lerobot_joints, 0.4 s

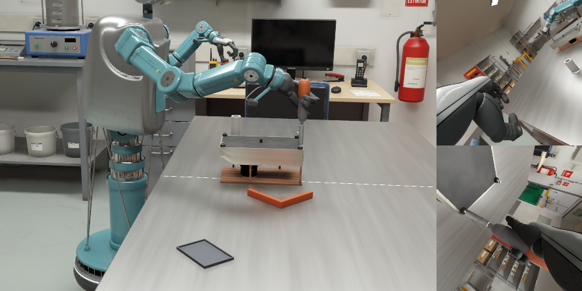R joints 65 47 -7 52 70 -55 -116, 701 -590 1002, 75 -50 -44, 51 86 -11, 0, tips 64 97 79, 21 31 72, 6 31 70. L joints 0 47 52 119 97 -85 -29, 401 420 1012, 35 -24 -91, -74 52 -43, 15, tips 17 -25 106, 17 -68 108, 7 -44 74. Torso joints 241. Base. Camera 518 -2195 1323, -6 96 -26, 100 7 2
{"right_j1.pos": 64.5, "right_j2.pos": 47.1, "right_j3.pos": -6.9, "right_j4.pos": 52.2, "right_j5.pos": 69.7, "right_j6.pos": -54.8, "right_j7.pos": -115.9, "right_grip.pos": 0, "right_thumb_x.pos": 64.5, "right_thumb_y.pos": 96.7, "right_thumb_z.pos": 79.1, "right_index_x.pos": 20.9, "right_index_y.pos": 31.0, "right_index_z.pos": 72.0, "right_middle_x.pos": 5.7, "right_middle_y.pos": 30.7, "right_middle_z.pos": 69.6, "left_j1.pos": 0.5, "left_j2.pos": 47.2, "left_j3.pos": 52.4, "left_j4.pos": 119.3, "left_j5.pos": 96.7, "left_j6.pos": -84.9, "left_j7.pos": -28.6, "left_grip.pos": 16, "left_thumb_x.pos": 17.2, "left_thumb_y.pos": -25.4, "left_thumb_z.pos": 106.4, "left_index_x.pos": 17.3, "left_index_y.pos": -68.0, "left_index_z.pos": 107.7, "left_middle_x.pos": 6.5, "left_middle_y.pos": -43.6, "left_middle_z.pos": 74.3, "t1.pos": 240.7, "forward.pos": 0.0, "left.pos": 0.0, "turn_left.pos": 0.0}

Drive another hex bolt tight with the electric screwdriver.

{"right_j1.pos": 63.7, "right_j2.pos": 47.0, "right_j3.pos": -6.6, "right_j4.pos": 52.2, "right_j5.pos": 70.0, "right_j6.pos": -54.1, "right_j7.pos": -116.7, "right_grip.pos": 0, "right_thumb_x.pos": 63.8, "right_thumb_y.pos": 96.2, "right_thumb_z.pos": 79.5, "right_index_x.pos": 21.8, "right_index_y.pos": 31.9, "right_index_z.pos": 65.3, "right_middle_x.pos": 4.9, "right_middle_y.pos": 35.7, "right_middle_z.pos": 59.8, "left_j1.pos": 0.6, "left_j2.pos": 47.3, "left_j3.pos": 52.3, "left_j4.pos": 119.3, "left_j5.pos": 96.7, "left_j6.pos": -84.9, "left_j7.pos": -28.5, "left_grip.pos": 16, "left_thumb_x.pos": 17.2, "left_thumb_y.pos": -25.1, "left_thumb_z.pos": 106.2, "left_index_x.pos": 17.4, "left_index_y.pos": -67.2, "left_index_z.pos": 108.1, "left_middle_x.pos": 6.6, "left_middle_y.pos": -43.7, "left_middle_z.pos": 73.7, "t1.pos": 240.5, "forward.pos": 0.0, "left.pos": -0.2, "turn_left.pos": 0.0}
